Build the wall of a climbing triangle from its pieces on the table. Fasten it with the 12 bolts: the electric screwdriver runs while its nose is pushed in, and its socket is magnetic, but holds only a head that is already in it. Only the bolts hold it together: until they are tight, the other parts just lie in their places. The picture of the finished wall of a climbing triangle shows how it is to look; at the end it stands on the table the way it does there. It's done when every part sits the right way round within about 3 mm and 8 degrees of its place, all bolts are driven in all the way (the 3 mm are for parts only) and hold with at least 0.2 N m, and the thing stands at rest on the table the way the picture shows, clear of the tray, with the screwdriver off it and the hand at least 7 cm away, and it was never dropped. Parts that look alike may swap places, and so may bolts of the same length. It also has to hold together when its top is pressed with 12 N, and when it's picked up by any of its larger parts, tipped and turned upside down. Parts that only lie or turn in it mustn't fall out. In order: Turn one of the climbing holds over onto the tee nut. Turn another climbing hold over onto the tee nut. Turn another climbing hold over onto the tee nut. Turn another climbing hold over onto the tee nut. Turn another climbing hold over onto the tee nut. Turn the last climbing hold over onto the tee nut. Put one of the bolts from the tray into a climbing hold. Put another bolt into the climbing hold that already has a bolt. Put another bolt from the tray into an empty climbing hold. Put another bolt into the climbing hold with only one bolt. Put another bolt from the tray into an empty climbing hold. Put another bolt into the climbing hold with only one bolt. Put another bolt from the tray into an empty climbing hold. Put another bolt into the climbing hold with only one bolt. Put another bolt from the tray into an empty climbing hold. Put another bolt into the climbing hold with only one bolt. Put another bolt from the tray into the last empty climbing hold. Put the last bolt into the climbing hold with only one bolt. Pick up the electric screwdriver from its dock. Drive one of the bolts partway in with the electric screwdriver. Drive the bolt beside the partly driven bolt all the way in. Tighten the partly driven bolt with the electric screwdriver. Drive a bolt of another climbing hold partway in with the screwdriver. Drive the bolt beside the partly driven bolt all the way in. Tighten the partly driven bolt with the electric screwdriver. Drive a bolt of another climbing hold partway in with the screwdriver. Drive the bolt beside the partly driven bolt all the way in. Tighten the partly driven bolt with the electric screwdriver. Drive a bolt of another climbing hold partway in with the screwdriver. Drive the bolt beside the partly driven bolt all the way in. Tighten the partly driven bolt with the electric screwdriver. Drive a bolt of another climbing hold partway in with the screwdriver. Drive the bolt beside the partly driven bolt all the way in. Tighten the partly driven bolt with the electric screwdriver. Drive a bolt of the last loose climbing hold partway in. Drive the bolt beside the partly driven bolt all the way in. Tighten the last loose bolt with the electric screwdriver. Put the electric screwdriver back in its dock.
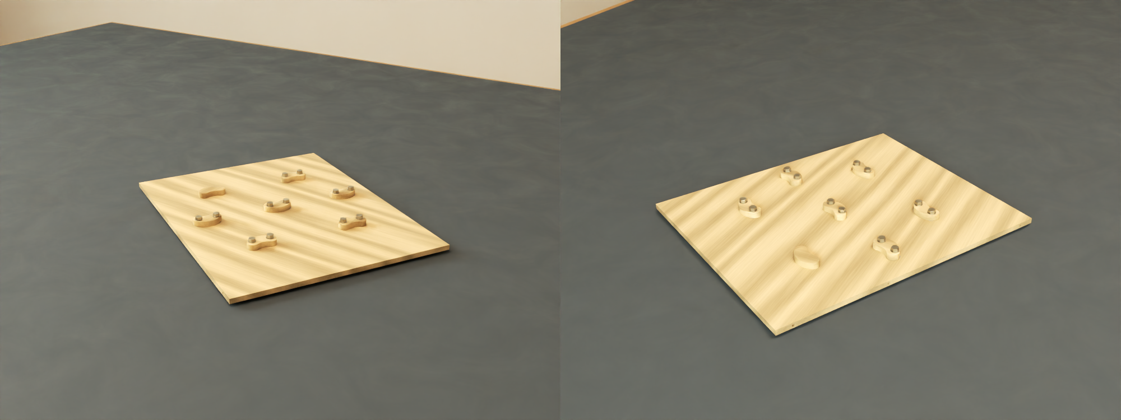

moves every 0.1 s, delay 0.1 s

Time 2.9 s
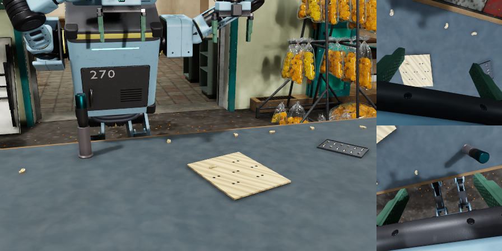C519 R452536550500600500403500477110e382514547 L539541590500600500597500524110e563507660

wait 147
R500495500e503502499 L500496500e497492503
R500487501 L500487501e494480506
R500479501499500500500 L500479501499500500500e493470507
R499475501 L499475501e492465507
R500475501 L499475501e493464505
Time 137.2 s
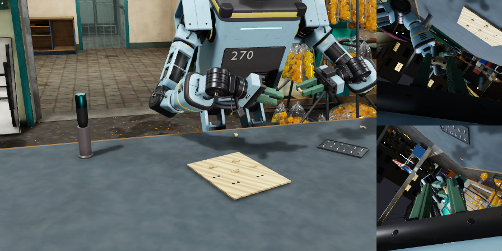C519 R576577553595520523471580553026e484599598 L593576566404519478528541413025e676592643

R518483515497499484500 L491485484503499516500
R514491509498500491500 L495492491502499509500
R510496506499500496500 L497497496501500504500
R507499504 L499499499500500501500
R504500501
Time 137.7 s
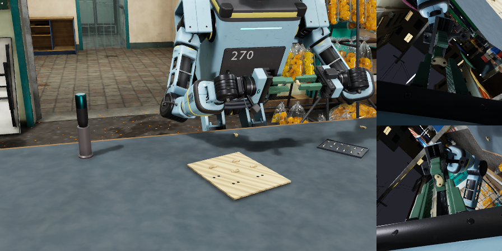C519 R584571559597501524487587548026e490603603 L589570560403500477520550416025e670596640

R502500500
hold
hold
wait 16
R504500501
R509500502
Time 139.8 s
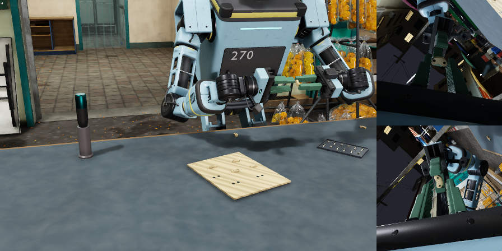C519 R585571559597501524487587549026e491604602 L589570560403500477520550416025e670596640

R511500503500499499500
R509500503
R507500502
R505500501
R503500501
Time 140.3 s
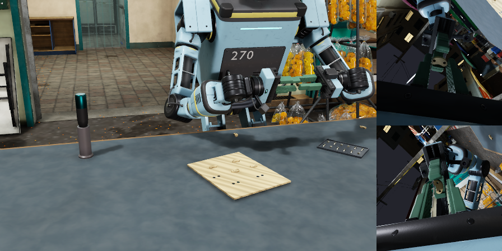C519 R590571560597500525488587548026e494604602 L589570560403500477520550416025e670596640

R501500501500500500496
hold
R500500500500500500496
R500500500500500500496
R500500500500500500496
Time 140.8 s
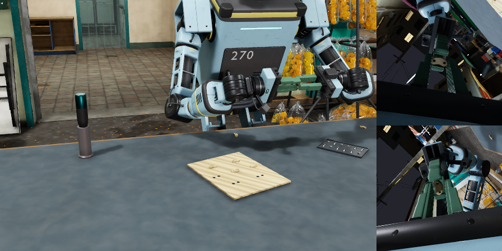C519 R590571561597500525488587548018e494604602 L589570560403500477520550416025e670596640

R500500500500500500496
R500500500500500500496
hold
R500500500500500500496
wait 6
Re493497497
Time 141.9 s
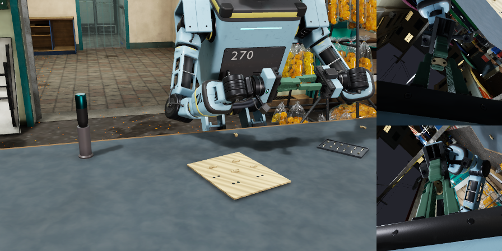C519 R590571560597499525488587549013e494604602 L589571560403500477520550416025e670596640

hold
hold
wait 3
L500500500500500500514
hold
hold
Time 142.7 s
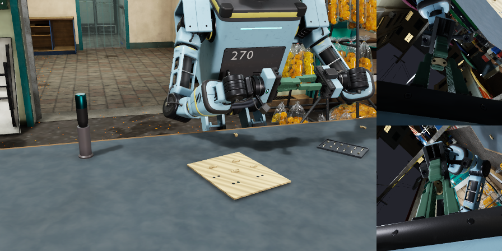C519 R590571560597499525488587549013e493603601 L589571560403500477520550416028e670596640

hold
hold
R499500500 L502500500
R497501499 L505500501
R495501499 L509500502
R493500498 L511501504
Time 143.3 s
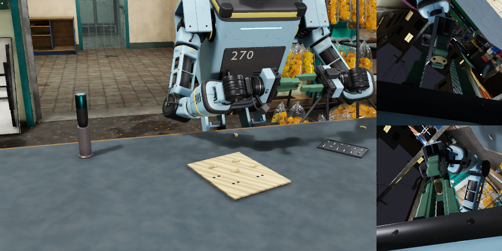C519 R589571560597500525488587549013e492603602 L591571560403500477520550416039e671596641

R490502494501500503500 L507504506499500496500
R487506489502500507500 L499507508499500492500
R484511481503500514500 L487512511498501485500
R481516474504501520500 L476517514496502477500
R477520468504503524500 L470522517495503473500
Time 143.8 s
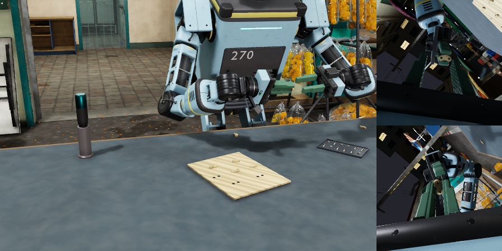C519 R584574556596510525478583551013e487600598 L591574564403512477526545415039e675593642

R474523466505504527500 L468526519495504471500
R473523465505504527500 L467528520496506470500
R472524465504505527500 L467529519496507469500
R471525465503507527500 L468530519497508469500
R470526464502508528500 L469531521498509470500
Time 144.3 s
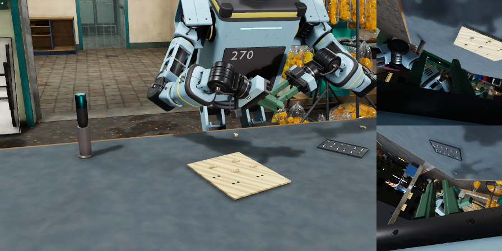C519 R568587535580556521445556562013e480581581 L571590575425563483535516408039e670583623

R470526464502509527500 L470532522499510470500
R470526463501510527500 L471533522499510470500
R470527463500510526500 L470533522501511471500
R470527464499510526500 L471534523503512472500
R471529464498511526500 L474532520503512474500
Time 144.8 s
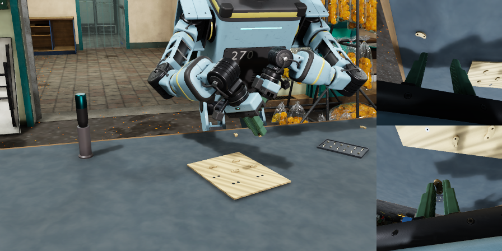C519 R551602515546588512437523574013e485568571 L555608587467594493520500402039e642577605

R471530463497512525500 L478528516503510477500
R473528466496511523500 L484522512503508483500
R478524471496509520500 L490517508503505490500
R484520478496507515500 L495513505502503495500
R491516485497505510500 L499509503
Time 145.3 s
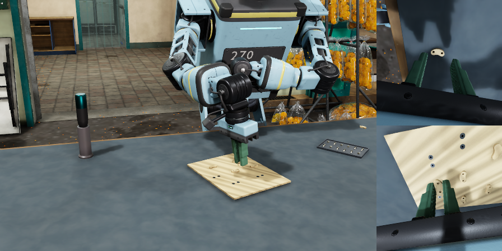C519 R537615499510599504447502585013e497561566 L546620594498600500505500400039e623574602

R496514493498502506500 L500506501
R500512498 L500504500500500500500
R500512500 L500502500
R500510500
R500507500
